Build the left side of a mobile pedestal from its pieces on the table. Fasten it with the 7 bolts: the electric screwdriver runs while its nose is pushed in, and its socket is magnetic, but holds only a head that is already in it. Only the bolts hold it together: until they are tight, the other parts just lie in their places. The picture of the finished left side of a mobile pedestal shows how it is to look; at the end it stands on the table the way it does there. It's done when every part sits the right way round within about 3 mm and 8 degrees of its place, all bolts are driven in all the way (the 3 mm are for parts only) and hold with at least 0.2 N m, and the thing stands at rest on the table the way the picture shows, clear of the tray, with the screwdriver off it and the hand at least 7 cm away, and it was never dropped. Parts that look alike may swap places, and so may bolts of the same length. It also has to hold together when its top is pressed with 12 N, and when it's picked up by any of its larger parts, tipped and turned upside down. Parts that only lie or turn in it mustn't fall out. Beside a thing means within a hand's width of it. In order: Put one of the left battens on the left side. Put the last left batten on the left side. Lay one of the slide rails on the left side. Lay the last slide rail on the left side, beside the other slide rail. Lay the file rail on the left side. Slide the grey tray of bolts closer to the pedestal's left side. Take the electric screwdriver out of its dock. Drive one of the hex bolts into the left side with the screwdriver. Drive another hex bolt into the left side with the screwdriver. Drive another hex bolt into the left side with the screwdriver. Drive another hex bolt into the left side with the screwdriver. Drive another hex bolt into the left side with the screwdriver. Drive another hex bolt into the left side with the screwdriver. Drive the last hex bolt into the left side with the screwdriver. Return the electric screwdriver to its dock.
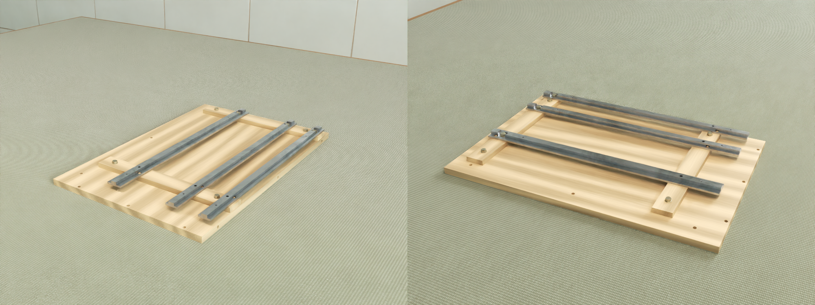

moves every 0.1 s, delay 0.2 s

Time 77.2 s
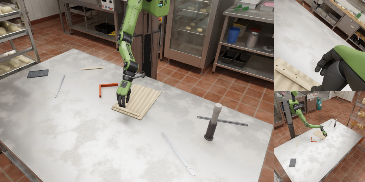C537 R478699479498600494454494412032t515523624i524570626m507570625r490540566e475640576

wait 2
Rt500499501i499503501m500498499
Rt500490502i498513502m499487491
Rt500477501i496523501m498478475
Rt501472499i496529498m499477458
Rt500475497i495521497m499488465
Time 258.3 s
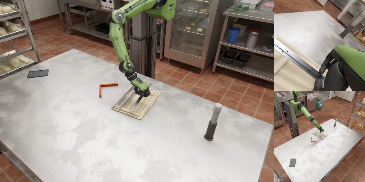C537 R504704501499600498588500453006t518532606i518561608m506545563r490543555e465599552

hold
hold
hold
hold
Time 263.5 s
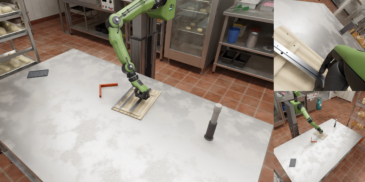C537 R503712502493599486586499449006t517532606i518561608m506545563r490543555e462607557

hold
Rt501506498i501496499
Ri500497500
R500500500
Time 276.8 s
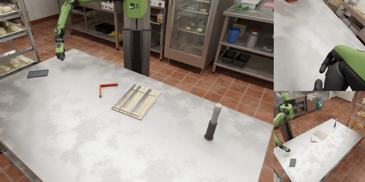C537 R342704626498600499502499400008t517530606i518563608m506544574r490540566e369601687

R478503488493516509500
R479502487493516508500
R480502486494517508500
R481502485494517507500
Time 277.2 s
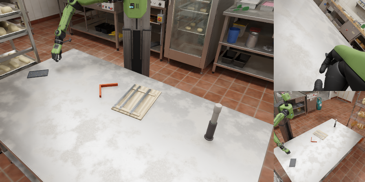C537 R332705621485599491481489402008t517530606i518563608m506544574r490540566e372609691

R483502485494517506500
R483501484495518505500
R483500483495519505500
R485500482496519504500
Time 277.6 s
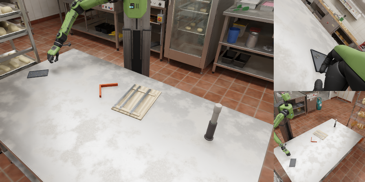C537 R324705615474596489459479411008t517530606i518563608m506544574r490540566e376620691

R488499481497518503500
R491498479497518502500
R492497477497519500500
R494495477498520499500
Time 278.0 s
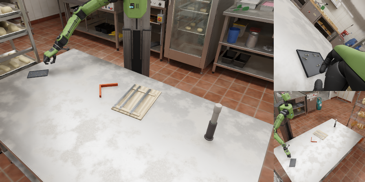C537 R318705608467594492439472426008t517530606i518563608m506544574r490540566e380631685

R496492478499519498500
R498490478501519497500
R500488478501518496500
R503486479501518494500
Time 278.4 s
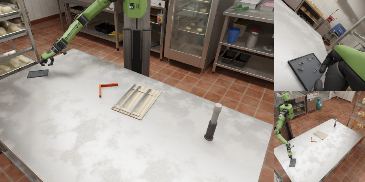C537 R316703599467595499420472447008t517530606i518563608m506544574r490540566e385639672

R505484481502517493500
R507483484502516493500
R508484487502513493500
R507486490502510495500
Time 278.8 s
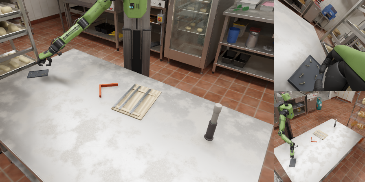C537 R318698591477597508407481469008t517530606i518563608m506544574r490540566e388640657

R505489494502507496500
R502494497
R501498499
R500500501500500500500
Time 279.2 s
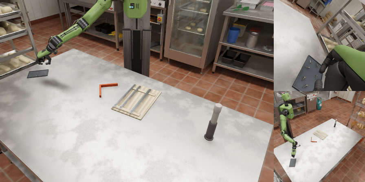C537 R321693587486598513402488481008t517530606i518563608m506544574r490540566e389639650

hold
R500500500
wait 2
R500501500
R500507500e500507500
R501515500e500516500
R501520500e500522500
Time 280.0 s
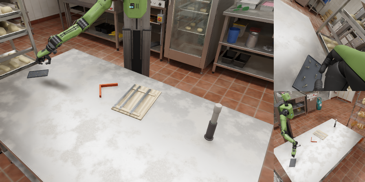C537 R321693587486598513402488481008t517530606i518563608m506544574r490540566e389640650

R500519499e500520499
R499512499
R500504500
hold
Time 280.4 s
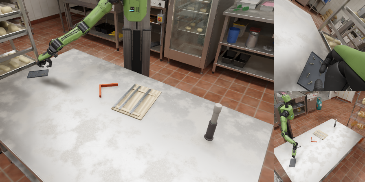C537 R321701587486598513402488481008t517530606i518563608m506544574r490540566e389647650

hold
hold
hold
hold
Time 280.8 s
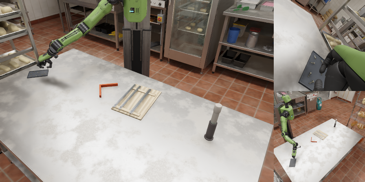C537 R321701587486598513402488481008t517530606i518563608m506544574r490540566e389647650

hold
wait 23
R500503502
R499507505501501500500
R498514508501501499500
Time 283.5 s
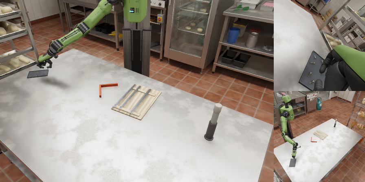C537 R321702587486598513402488481008t517530606i518563608m506544574r490540566e389647650

R497519509
R497521511501501499500
R496520512
R497517509500501499500
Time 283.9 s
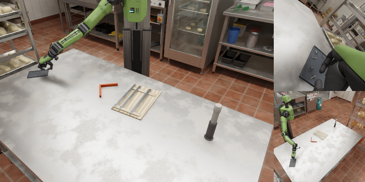C537 R320709591488598514402490482008t517530606i518563608m506544574r490540566e390648651

R498513507
R499509504
R499508503500500500500
R500505502
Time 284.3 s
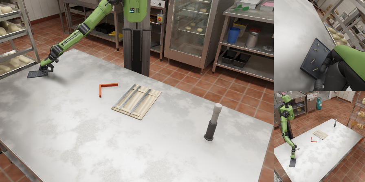C537 R319715594489598514402492483008t517530606i518563608m506544574r490540566e390649651

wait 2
Ri499501501
hold
Rt500505500i500496501
hold
R500502501
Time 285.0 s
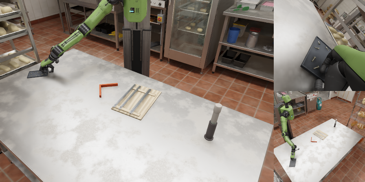C537 R319716595489598514402492483007t518531606i518563607m506544574r490540566e391649651

Rt500502500i500496500
Ri500496501
Rt500501500i500496501
Rt500502500i500496501
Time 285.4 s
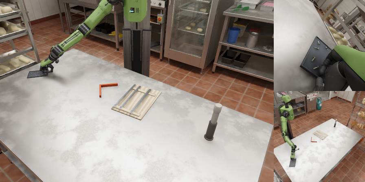C537 R319716595489598514402492483000t517535606i519558607m506544574r490540566e391649651

Rt500503500i500496501
Rt500501500i500496501
Rt500499499i500501500
Rt500502498i500499499m500500498r500500499
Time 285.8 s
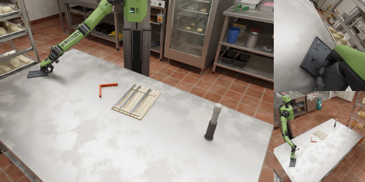C537 R319716595489598514402492483000t517537607i519553607m506544574r490540566e390649650

Rm500500497r500500498
Rt500504499i500498500m500500497r500500497
Rm500500497
Rt501503499r500501498
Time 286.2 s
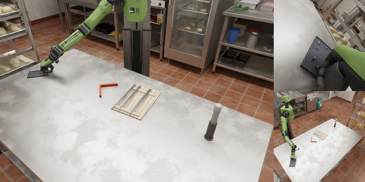C537 R319716595489598514402492483000t517537605i519552606m507544572r490540564e391649651

Rt501503499i501497500m500500498
Rt501504498i501497499m500500498r500501498
Rt501505498i501496499
Rt500506497i500496498m500500498r500500498
Ri500495498
Rt501507496m500500498r500500498
Rt501508496i501494497
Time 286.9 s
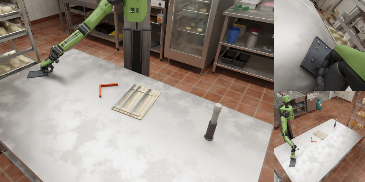C537 R319716595489598514402492483000t517538606i519552606m507544567r490541559e391649651

Rt501509496i501493497m500501498r500501498
Rt501509495i501493496
Rt502510495i502492496m500501498
Rr500501499
Rt502511494i502491495m500500498
Rr500501499
Rr500500499
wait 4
